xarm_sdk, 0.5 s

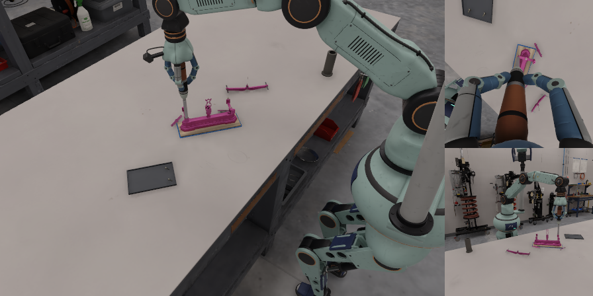R 609 175 223, -2 -1 -100, 58 -81 0, 23, tips 0 -24 145, 13 8 144, -16 8 144. Base. Camera -13 787 836, 42 -55 -73, -80 -60 -1
arm.set_servo_cartesian([608.9, 175.2, 223.3, 180.0, 1.3, 35.7])
arm.set_gripper_position(135)
arm.move_thumb(0.0, -24.1, 145.0)
arm.move_index(13.3, 8.3, 144.0)
arm.move_middle(-16.3, 8.0, 143.8)
base.move(0.0, 0.0, 0.0)

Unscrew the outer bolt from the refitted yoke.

arm.set_servo_cartesian([608.4, 178.3, 223.4, 179.8, 1.3, 87.1])
arm.set_gripper_position(47)
arm.move_thumb(-2.0, 4.6, 129.1)
arm.move_index(-7.1, -0.4, 131.2)
arm.move_middle(12.8, -15.1, 117.8)
